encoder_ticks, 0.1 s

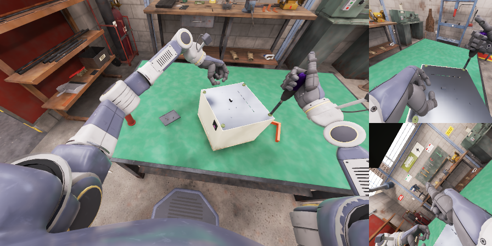R joints 93 60 -82 114 104 -13 51, 517 -263 1138, 51 86 8, 85 -51 11, 0, tips 66 95 80, 21 38 73, 5 32 65, -11 30 63, -29 44 74. L joints 5 82 -59 44 103 -73 -1, 584 -98 1025, -47 -44 -77, -69 72 1, 6, tips 18 -32 107, 18 -62 107, 6 -43 74, -10 -40 66, -21 -39 59. Torso joints 525. Base. Camera 106 8 1375, 57 7 -82, 13 -99 0
3108,2736,1115,3340,3229,1901,2623,0,66,95,80,21,38,73,5,32,65,-11,30,63,-29,44,74,2106,2977,1381,2545,3215,1218,2039,6,18,-32,107,18,-62,107,6,-43,74,-10,-40,66,-21,-39,59,525,0,0,2048

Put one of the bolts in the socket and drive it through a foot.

3105,2742,1112,3340,3225,1907,2629,0,65,96,79,22,39,71,5,35,61,-12,31,60,-29,44,73,2106,2977,1381,2545,3215,1218,2039,6,18,-32,107,18,-62,108,6,-43,75,-10,-40,65,-21,-39,59,525,0,0,2048
